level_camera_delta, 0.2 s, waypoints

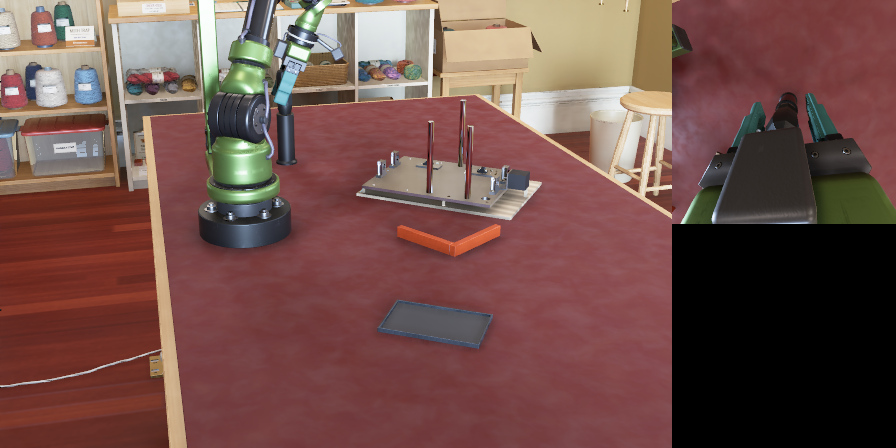R -130 460 1932, -38 92 -6, -14 0 99, 60. Camera 617, 0 37 93, 100 1 0

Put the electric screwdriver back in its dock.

R500500500500500500504
